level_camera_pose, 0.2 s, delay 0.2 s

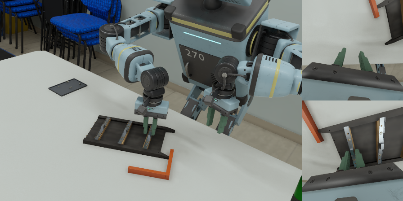R 47 656 920, 0 100 0, -98 0 19, 17. L 262 584 871, 1 100 0, -60 0 80, 40. Base. Camera 1461, 4 50 87, 100 -8 0
R512664480500600500402500519017 L566646468501600500440500580040 B500500500

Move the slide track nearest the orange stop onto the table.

R512666480500600500402500519017
